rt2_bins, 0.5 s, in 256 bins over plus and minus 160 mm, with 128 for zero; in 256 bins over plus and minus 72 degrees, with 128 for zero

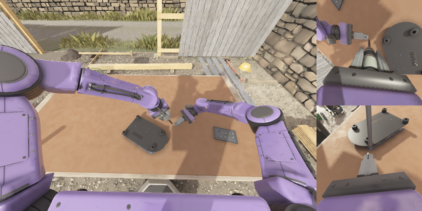R 502 -113 70, -37 75 -55, 87 49 9, 2. L 468 -29 216, 18 -38 -91, -39 82 -42, 35. Base. Camera 127 2 718, 64 1 -77, 2 -100 0

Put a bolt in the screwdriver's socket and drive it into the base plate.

0 128 131 129 127 132 125 254 128 128 128 128 128 128 228 128 128 128
